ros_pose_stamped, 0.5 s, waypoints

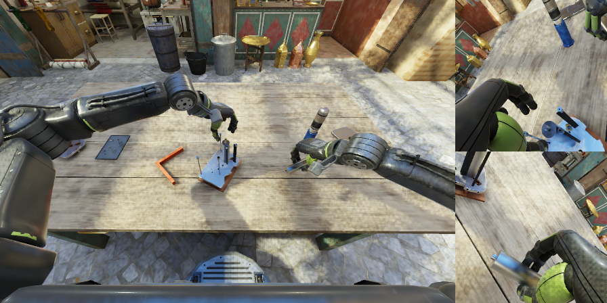R 432 -256 105, 8 -7 -99, 91 41 4, 22, tips 15 26 124, 24 63 125, 6 63 125, -10 43 56, -22 42 51. L 508 9 179, 1 -6 -100, -68 73 -5, 46, tips 15 -16 124, 23 -77 125, 6 -78 126, -10 -40 66, -21 -39 60. Base. Head 0 50. Camera 100 -2 568, 64 0 -77, 0 -100 0
right_pose: {position: {x: 0.4323, y: -0.2559, z: 0.1052}, orientation: {x: 0.541, y: 0.839, z: -0.008, w: 0.053}}
right_gripper: {position: 0.0224}
right_thumb: {thumb_x: 0.0152, thumb_y: 0.0259, thumb_z: 0.1242}
right_index: {index_x: 0.0242, index_y: 0.0630, index_z: 0.1252}
right_middle: {middle_x: 0.0059, middle_y: 0.0635, middle_z: 0.1247}
right_ring: {ring_x: -0.0096, ring_y: 0.0428, ring_z: 0.0559}
right_little: {little_x: -0.0215, little_y: 0.0418, little_z: 0.0508}
left_pose: {position: {x: 0.5082, y: 0.0093, z: 0.1791}, orientation: {x: 0.367, y: -0.930, z: 0.032, w: 0.007}}
left_gripper: {position: 0.0463}
left_thumb: {thumb_x: 0.0151, thumb_y: -0.0161, thumb_z: 0.1245}
left_index: {index_x: 0.0235, index_y: -0.0770, index_z: 0.1252}
left_middle: {middle_x: 0.0062, middle_y: -0.0777, middle_z: 0.1256}
left_ring: {ring_x: -0.0102, ring_y: -0.0399, ring_z: 0.0663}
left_little: {little_x: -0.0211, little_y: -0.0392, little_z: 0.0598}
base: {forward: 0.0000, left: 0.0000, turn_left: 0.000}
head: {pan: 0.001, tilt: 0.872}

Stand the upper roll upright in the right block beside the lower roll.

right_pose: {position: {x: 0.4451, y: -0.2137, z: 0.1346}, orientation: {x: 0.396, y: 0.905, z: -0.021, w: 0.155}}
right_gripper: {position: 0.0076}
right_thumb: {thumb_x: 0.0172, thumb_y: 0.0481, thumb_z: 0.1173}
right_index: {index_x: 0.0222, index_y: 0.0520, index_z: 0.1222}
right_middle: {middle_x: 0.0062, middle_y: 0.0545, middle_z: 0.1205}
right_ring: {ring_x: -0.0097, ring_y: 0.0430, ring_z: 0.0558}
right_little: {little_x: -0.0211, little_y: 0.0414, little_z: 0.0514}
left_pose: {position: {x: 0.5080, y: 0.0091, z: 0.1791}, orientation: {x: 0.367, y: -0.930, z: 0.032, w: 0.007}}
left_gripper: {position: 0.0461}
left_thumb: {thumb_x: 0.0151, thumb_y: -0.0159, thumb_z: 0.1245}
left_index: {index_x: 0.0235, index_y: -0.0772, index_z: 0.1252}
left_middle: {middle_x: 0.0062, middle_y: -0.0776, middle_z: 0.1256}
left_ring: {ring_x: -0.0102, ring_y: -0.0399, ring_z: 0.0664}
left_little: {little_x: -0.0211, little_y: -0.0392, little_z: 0.0601}
